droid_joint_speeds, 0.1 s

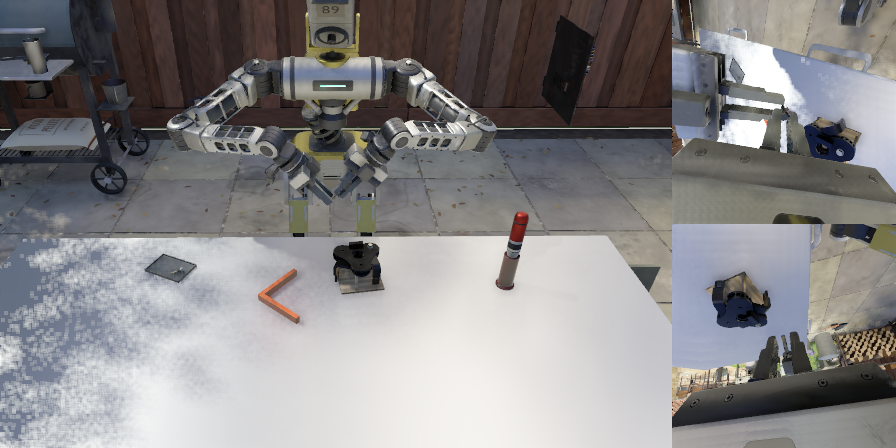R joints 73 40 -73 106 -82 63 150, 429 -20 948, 1 64 -76, -100 1 0, 18. L joints 71 38 -67 107 -85 68 -116, 428 15 966, 2 -64 -77, -1 77 -64, 9. Torso joints 376. Base. Camera 1594 -27 1685, -82 2 -58, 2 100 1

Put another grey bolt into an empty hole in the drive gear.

[0.08, 0.13, 0.09, 0.04, 0.16, 0.12, -0.06, 0.84, 0.00, 0.00, 0.00, 0.00, 0.00, 0.00, 0.00, 1.00, 0.000, 0.000, 0.000, 0.00]
